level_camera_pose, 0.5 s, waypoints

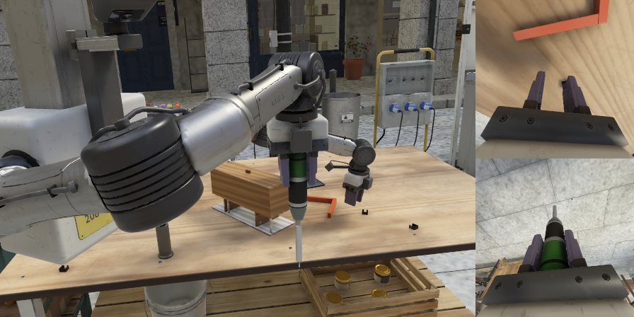R 88 245 647, 0 100 -1, 100 0 5, 33. L 361 569 1252, -12 99 9, 68 1 74, 32. Base. Camera 629, -2 30 95, 100 6 0
R522561412500600499600500505033 L590642563488599509568501574032 B500500500

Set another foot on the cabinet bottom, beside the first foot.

R522561412500600499600500504001 L593645563488599509562500579032
